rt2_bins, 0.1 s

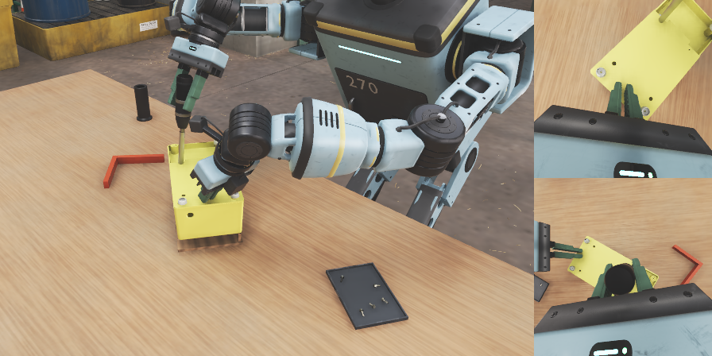R 587 -158 253, 55 3 -84, 15 -99 6, 32. L 648 -9 127, 0 -58 -82, -100 0 -1, 7. Base. Camera 1160 668 656, -61 -61 -51, -71 70 0

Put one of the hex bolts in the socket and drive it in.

0 128 128 128 128 128 128 254 128 128 128 128 128 128 235 128 128 128
